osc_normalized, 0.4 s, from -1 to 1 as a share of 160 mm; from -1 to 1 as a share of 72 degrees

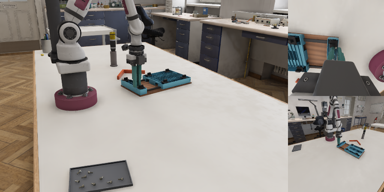R 267 -10 809, 0 0 -100, -98 -22 0, 10. Camera -106 -1009 1186, 35 86 -38, 93 -38 0

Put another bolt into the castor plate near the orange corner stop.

[-0.018, -0.027, 0.088, 0.000, 0.001, -0.007, 0.75]
